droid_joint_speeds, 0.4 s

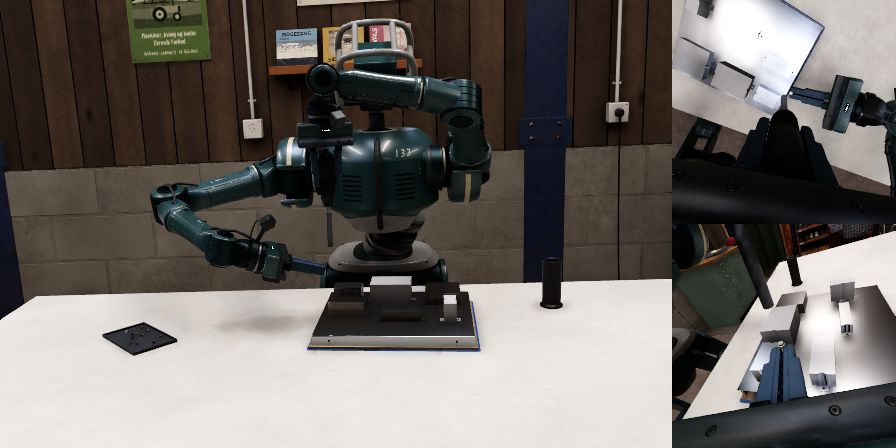R joints 73 63 -87 103 -24 62 -89, 388 -127 875, -24 92 -30, 97 23 -6, 2. L joints 123 -5 -87 70 -59 101 -91, 382 -101 1061, 0 0 -100, 19 -98 0, 33. Torso joints 259. Base. Camera 1792 35 1279, -97 -8 -21, -8 100 -5

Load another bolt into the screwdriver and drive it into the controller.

[0.06, -0.04, -0.09, 0.06, 0.07, -0.10, -0.14, 1.00, 0.01, 0.00, 0.00, -0.01, 0.00, 0.01, -0.01, 0.86, -0.004, 0.000, 0.000, 0.000]
